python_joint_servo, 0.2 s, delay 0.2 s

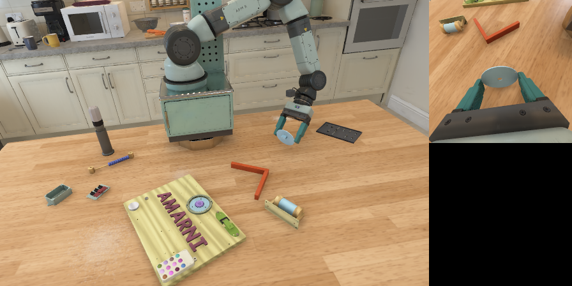R joints -97 64 -19 103 -17 49 -29, 161 311 59, 43 -53 -73, -79 -62 -1, 74. Camera 945 -31 575, -84 8 -54, 13 99 -7
arm.servo_j([-1.685, 1.109, -0.326, 1.790, -0.303, 0.849, -0.514])
arm.gripper.move(0.074)

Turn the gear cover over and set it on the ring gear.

arm.servo_j([-1.618, 1.261, -0.386, 1.664, -0.301, 1.082, -0.492])
arm.gripper.move(0.072)
